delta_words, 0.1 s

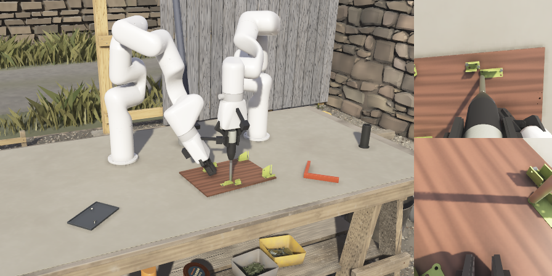R 18 728 1567, 53 85 -4, -9 0 -100, 16. L 94 581 1504, 0 100 0, -91 0 -42, 34. Camera 765, 0 36 93, 100 -1 0

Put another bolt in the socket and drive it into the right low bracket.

R left 1 down 4 tipaway 0 open 1 L down 4 away 1 tipaway 0 close 14
